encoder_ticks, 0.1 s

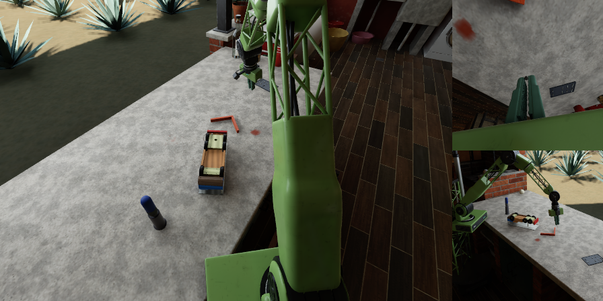R joints 3 41 94 -18 35 -111, 949 -85 164, 18 -19 -97, 84 53 6, 6. Torso joints 580. Base. Head -8 48. Camera 18 184 740, 66 -9 -74, -14 -99 0
2079,2514,3120,1841,2443,790,6,580,0,0,2048,1958,2594

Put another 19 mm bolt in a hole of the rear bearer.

2070,2486,3169,1954,2452,726,0,580,0,0,2048,1959,2595
